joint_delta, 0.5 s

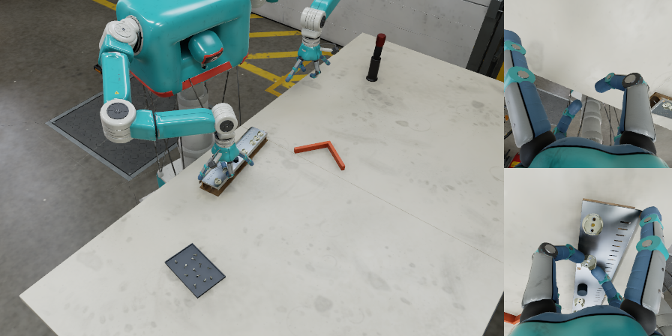R joints 66 47 -68 100 -104 86 83, 457 -192 40, 0 0 -100, -95 32 0, 18, tips 0 -16 111, 86 0 116, 0 16 111, -86 0 116. L joints 72 81 -68 134 -89 82 62, 338 289 139, 0 0 -100, 99 -12 0, 30, tips 0 22 111, 96 0 108, 0 -22 111, -93 0 112. Torso joints 388. Base. Camera 1307 -829 1091, -54 47 -70, 66 75 0

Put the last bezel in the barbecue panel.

R509498488497505490338497t500501500i507500496m500498499r493500495 L500500500500500500501499t500500500i500500500m500500500r497500497 B500500500
